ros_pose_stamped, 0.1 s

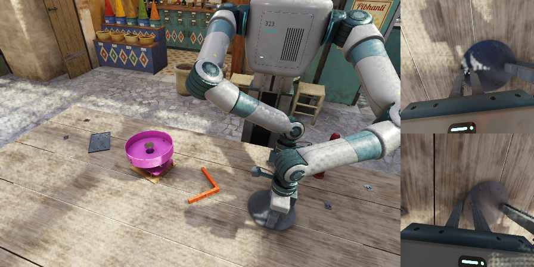R 502 91 19, 27 0 -96, 96 0 27, 31. L 642 91 23, 0 0 -100, -100 0 0, 16. Base. Camera 1129 0 698, -77 -26 -59, -33 94 2
right_pose: {position: {x: 0.5021, y: 0.0908, z: 0.0191}, orientation: {x: 0.702, y: 0.699, z: 0.096, w: 0.099}}
right_gripper: {position: 0.0313}
left_pose: {position: {x: 0.6422, y: 0.0913, z: 0.0232}, orientation: {x: -0.707, y: 0.707, z: -0.001, w: 0.002}}
left_gripper: {position: 0.0165}
base: {forward: 0.0000, left: 0.0000, turn_left: 0.000}

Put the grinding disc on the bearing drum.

right_pose: {position: {x: 0.5058, y: 0.0912, z: 0.0181}, orientation: {x: 0.702, y: 0.699, z: 0.096, w: 0.099}}
left_pose: {position: {x: 0.6424, y: 0.0915, z: 0.0231}, orientation: {x: -0.707, y: 0.707, z: -0.002, w: 0.003}}
left_gripper: {position: 0.0078}
